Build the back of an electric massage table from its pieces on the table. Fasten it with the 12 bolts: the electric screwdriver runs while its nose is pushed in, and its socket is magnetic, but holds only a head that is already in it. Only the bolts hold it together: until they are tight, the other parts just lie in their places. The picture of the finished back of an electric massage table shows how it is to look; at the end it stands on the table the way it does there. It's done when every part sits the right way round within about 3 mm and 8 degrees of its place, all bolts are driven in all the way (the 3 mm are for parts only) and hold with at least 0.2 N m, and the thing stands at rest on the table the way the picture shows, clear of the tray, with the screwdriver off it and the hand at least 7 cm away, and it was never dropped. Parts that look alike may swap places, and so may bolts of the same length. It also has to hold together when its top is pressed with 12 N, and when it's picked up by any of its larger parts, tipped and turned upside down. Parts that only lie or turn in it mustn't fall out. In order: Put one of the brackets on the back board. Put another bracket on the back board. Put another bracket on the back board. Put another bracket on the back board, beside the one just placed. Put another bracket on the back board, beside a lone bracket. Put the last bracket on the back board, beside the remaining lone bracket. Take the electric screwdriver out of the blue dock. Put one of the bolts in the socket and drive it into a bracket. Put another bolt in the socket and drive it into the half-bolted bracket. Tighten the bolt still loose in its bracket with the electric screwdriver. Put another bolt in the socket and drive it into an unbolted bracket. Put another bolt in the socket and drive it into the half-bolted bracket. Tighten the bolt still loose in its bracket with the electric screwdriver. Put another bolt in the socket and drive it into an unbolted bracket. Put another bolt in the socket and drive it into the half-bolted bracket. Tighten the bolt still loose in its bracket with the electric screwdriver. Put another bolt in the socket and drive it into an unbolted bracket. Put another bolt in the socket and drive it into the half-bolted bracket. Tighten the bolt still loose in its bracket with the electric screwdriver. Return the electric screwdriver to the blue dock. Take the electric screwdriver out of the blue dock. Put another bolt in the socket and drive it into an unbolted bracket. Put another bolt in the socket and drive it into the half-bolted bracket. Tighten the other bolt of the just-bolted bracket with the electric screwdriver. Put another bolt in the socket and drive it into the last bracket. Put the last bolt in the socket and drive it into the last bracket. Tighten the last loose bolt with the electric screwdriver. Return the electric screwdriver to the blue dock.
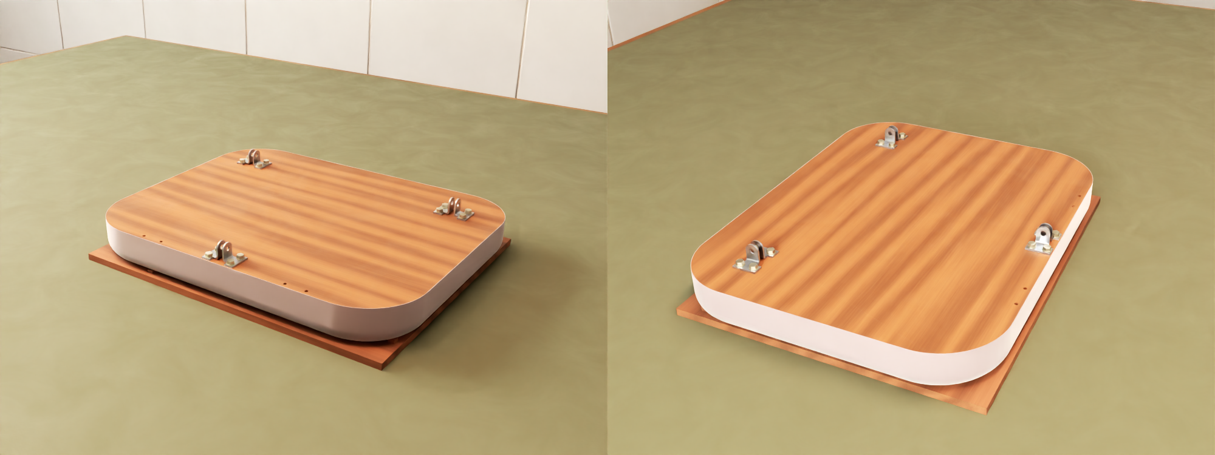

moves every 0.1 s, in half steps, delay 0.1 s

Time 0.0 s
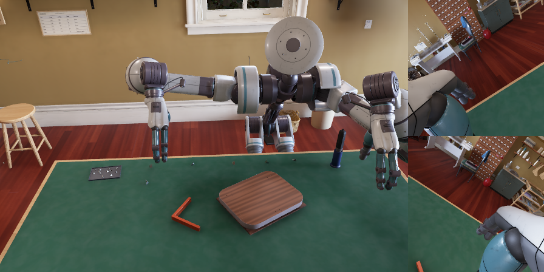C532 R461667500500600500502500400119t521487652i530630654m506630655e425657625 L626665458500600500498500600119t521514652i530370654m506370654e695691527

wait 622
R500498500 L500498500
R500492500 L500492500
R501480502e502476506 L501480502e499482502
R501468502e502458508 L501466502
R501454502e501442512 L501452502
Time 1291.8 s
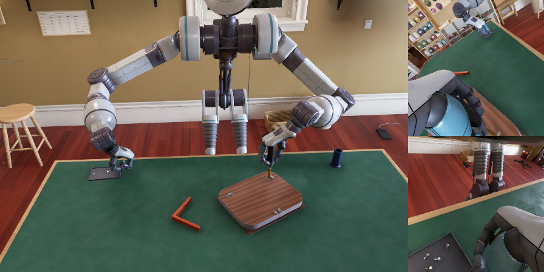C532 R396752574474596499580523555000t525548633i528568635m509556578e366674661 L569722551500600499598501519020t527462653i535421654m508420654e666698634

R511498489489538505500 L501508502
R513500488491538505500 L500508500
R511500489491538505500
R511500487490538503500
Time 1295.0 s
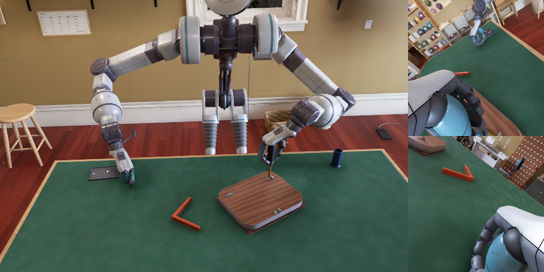C532 R408758562505600499537497407000t525545633i528570635m509556579e363670689 L569720550500600499598501519021t527461653i535421654m508420655e666697633

R486482504509514487500m500500507 L501476502
R485484504510516485500m500500507 L500484500
R485488504510516485500m500500506 L498490501
R485490504509514487500m500499506 L498494501
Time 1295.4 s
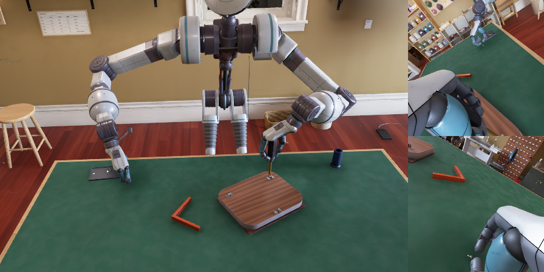C532 R406755563515599504527500404003t525542633i527575635m509555588e362668690 L569716551500600499598501519021t527461653i535421654m508420655e666696632

R488492503506510490500
R493496504504506493500
hold
hold
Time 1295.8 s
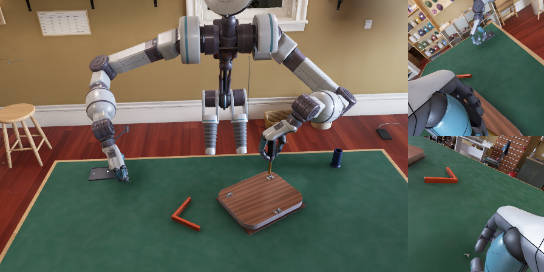C532 R404753563522597507521502402003t525541633i527575635m509554593e362667691 L569715551500600499598501518021t527461653i535421654m508420655e666696631

hold
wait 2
Re537588529
hold
hold
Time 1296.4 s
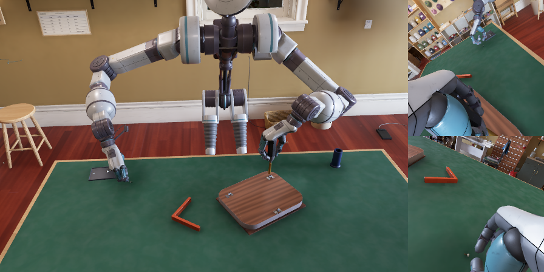C532 R404753563522597507521502402003t525541633i527575635m509554593e367678695 L569715551500600499598501518021t527461653i535421654m508420655e666696631

hold
hold
hold
hold
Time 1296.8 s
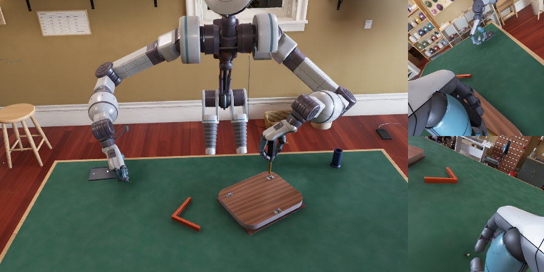C532 R404753563522597507521503402003t525541633i527575635m509554593e367678694 L569715551500600499598501518021t527461653i535421654m508420655e666695631

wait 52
R502502499500502500500
R504502499500504500500
R510506497500506500500
R514508496500506500500
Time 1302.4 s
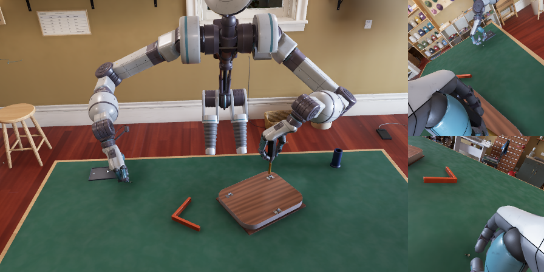C532 R404754563522597507520503402003t525541633i527575635m509554593e367679694 L569715551500600499598500518021t527461653i535421654m508420655e666695631

R517512495500508500500
R517514493500510500500
R515518496500510500500
R512518497498508501500
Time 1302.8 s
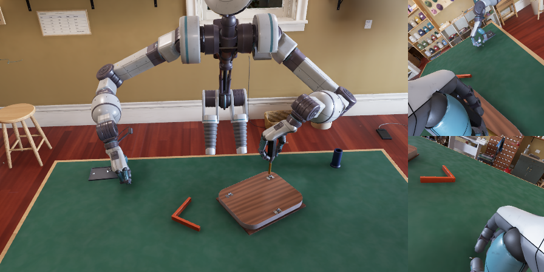C532 R407756562522597506514503401003t525541633i527575635m509554593e368682694 L569715551500600499598500518021t527461653i535421654m508420655e666695631

R506516500
R504512499500502500500
R500510500500502500500
R500506500t499502500i500498500
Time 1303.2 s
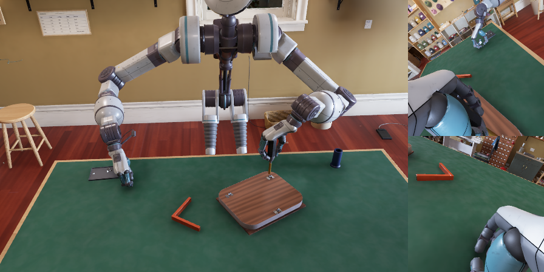C532 R409759562522597505510503401003t525541633i527575635m509554593e370685694 L569715551500600499598500518021t527461653i535421654m508420655e666695631

Rt499505500i500495500
hold
R500502500t500504500i500495500
Rt501503500i501495500
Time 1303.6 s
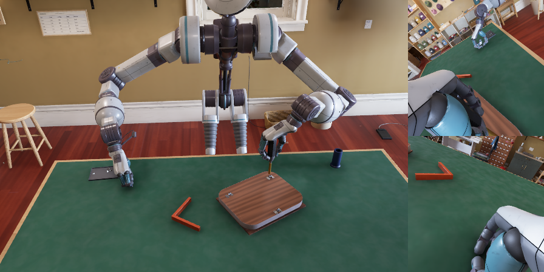C532 R409760562522597504510502401000t524545633i527571635m509554593e370685695 L569715551500600499598501518021t527461653i535421654m508420655e666695631

Rt500503500i500495500
Rt500503500
Rt500500499i500499499m500500499
Rt501501499i501498498m500500497
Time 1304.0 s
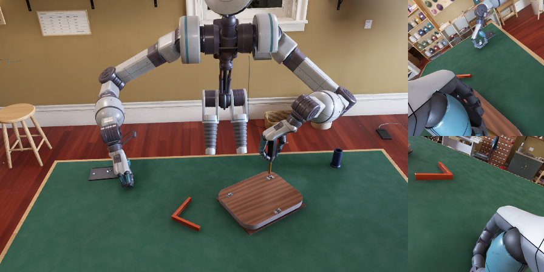C532 R409760562522597504510502401000t524548633i528566636m509554593e370685695 L569715551500600499598501518021t527461653i535421654m508420655e666695631

Rm500499496
Rt500502499i500497499m500500496
Ri500498500m500500496
Rm500500496
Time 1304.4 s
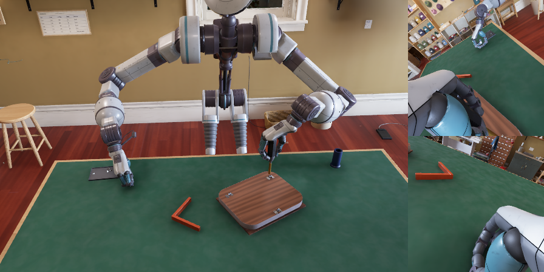C532 R409760562522597504510502401000t525548632i528565634m509554589e370686695 L569715551500600499598501518021t527461653i535421654m508420655e666695631

R500496500t500503499m500500496
R500492500m500501497
R500488500
R500486500
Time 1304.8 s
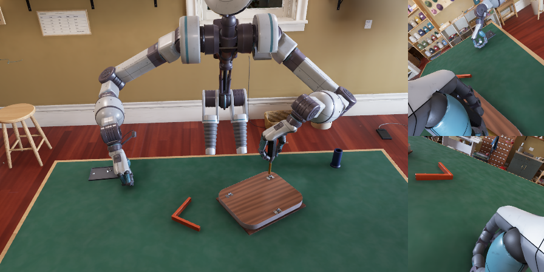C532 R409759562522597505510502401000t524549633i528564635m509555584e370685695 L569715551500600499598501518021t527461653i535421654m508420655e666695631

R500486500i500498499
R500490500
R500494500
Rt501503499
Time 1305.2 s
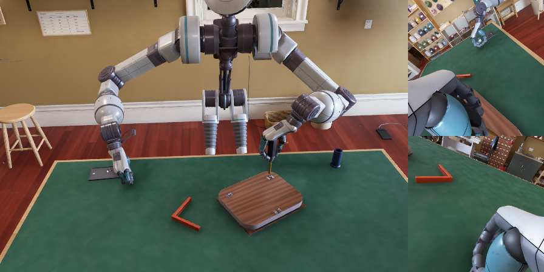C532 R409757562522597504510502401000t524549633i528564635m509555583e369684695 L569715551500600499598501518021t527461653i535421654m508420655e666695631

hold
hold
Re493486496
hold
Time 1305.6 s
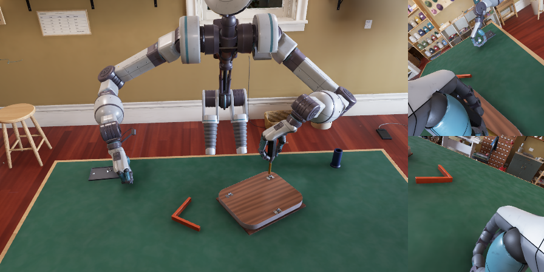C532 R409756562522597505510502401000t524549633i528565635m509555583e369684695 L569715551500600499598501518021t527461653i535421654m508420655e666695631

hold
hold
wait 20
R502498499
R506490498497496505500
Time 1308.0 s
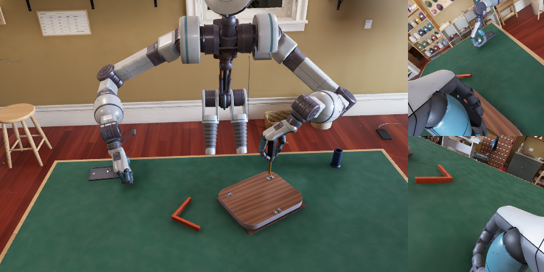C532 R409756562522597505510502401000t524549633i528565635m509555583e368682694 L569715551500600499598501518021t527461653i535421654m508420655e666695631

R514478496492492510500t501503498 L500494500
R525462493488488516500 L498482501
R536448488482486519500 L496464499500498500500
R543436484480484524500i500499500 L491442498499496498500
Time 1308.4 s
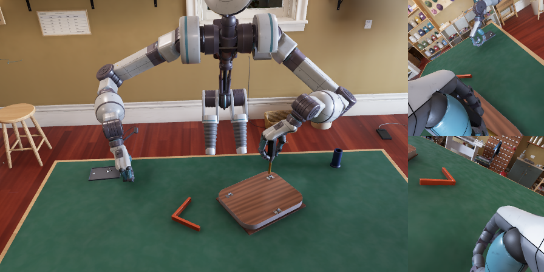C532 R411752561516599501514499401000t524549633i528565635m509555583e368681694 L568714551500600499598501518021t527461653i535421654m508420655e666695631

R549430482478482527500 L485422498499494498500
R551424482476480527500 L472408495500494500500
R551424482476480525500 L461402494500494500500m500514494
R551424482476482525500 L448402491500494500500
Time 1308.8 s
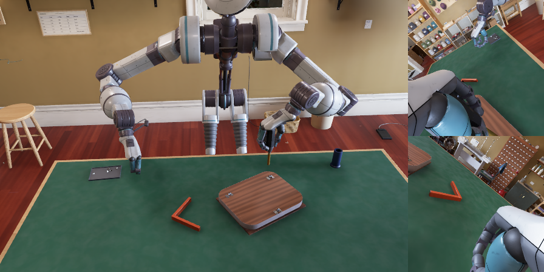C532 R420738556499599487528488405000t524549633i528565635m509555583e367680693 L565700550500600499598500522021t527461653i535421654m508420655e664691624

R551430482474484528500 L437408488500492500500
R553436481474484528500 L428418487500492500500
R553444481474484528500 L419426485500492500500
R552452479474484526500 L411434485498494501500
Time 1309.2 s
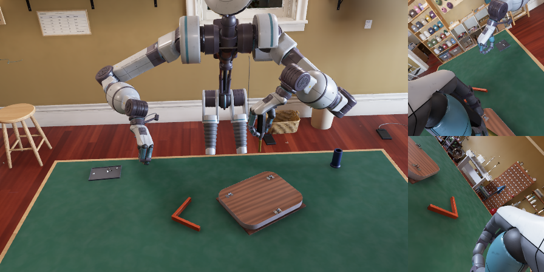C532 R430724552482593469542478412000t524549633i528565635m509555583e368682689 L553681548501600499596500527021t527461653i535421654m508420655e655686609

R551464482474486526500 L406444484498494501500
R551474482472488526500 L400452484498494501500
R553486481472488528500 L398460482498492501500
R553496481472490528500 L394468483499492502500
